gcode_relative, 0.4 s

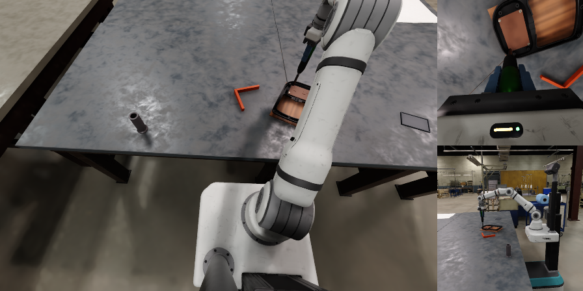R 698 -199 181, -1 -1 -100, -75 66 0, 31. Base. Camera -13 153 658, 48 2 -88, 4 -100 0

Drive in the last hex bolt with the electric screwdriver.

G91 G1 X-3.0 Y-1.3 Z8.0 A0.6 B-1.2 C0.0 S0.4
